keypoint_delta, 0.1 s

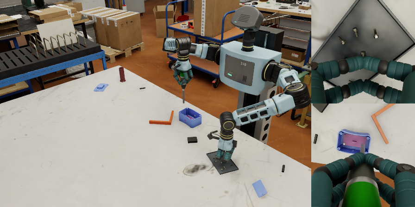R 114 669 1350, 0 100 0, -74 0 67, 0, tips 21 -4 126, 19 8 128, -19 11 129, -19 -13 130. L 282 914 985, 2 100 -2, 52 0 85, 0, tips 19 5 108, 19 -5 108, -19 -5 108, -19 6 108. Base. Camera 929, -3 51 86, 100 6 0

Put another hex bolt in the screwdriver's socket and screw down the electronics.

R500499500t497513492i500471479m500469479r500534477 L500497500500501501500501501t500495497i500508494m500509493r500491494 B500500500
